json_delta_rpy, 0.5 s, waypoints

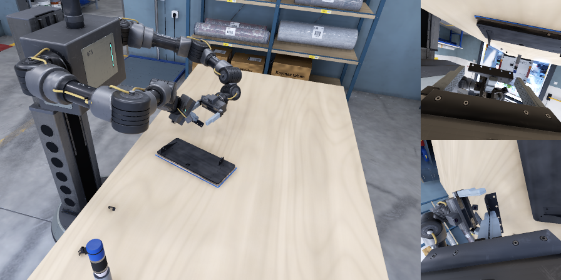R 499 57 900, 36 63 -68, -34 -59 -73, 0. L 506 87 891, -48 -84 -23, 87 -50 0, 110. Base. Camera 796 -983 1575, -17 79 -59, 97 25 6

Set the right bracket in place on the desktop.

{"right": {"position": {"x": 10.0, "y": -29.1, "z": 6.7}, "rotation": {"roll": -1.8, "pitch": 7.2, "yaw": -6.5}}, "left": {"position": {"x": -6.2, "y": 53.0, "z": 11.7}, "rotation": {"roll": 11.6, "pitch": -6.8, "yaw": -0.6}}}
